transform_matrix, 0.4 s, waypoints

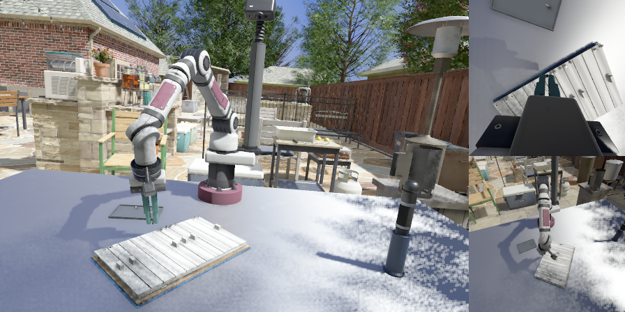R 363 -153 61, -30 0 -95, -25 96 8, 6. Camera 1064 57 396, -98 -1 -21, -3 100 7
matrix: -0.921 -0.252 -0.297 0.363 -0.265 0.964 0.005 -0.153 0.285 0.083 -0.955 0.061; gripper: 0.006

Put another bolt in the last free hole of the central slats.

matrix: -0.932 -0.150 -0.329 0.371 -0.141 0.989 -0.051 -0.150 0.333 -0.002 -0.943 0.047; gripper: 0.000
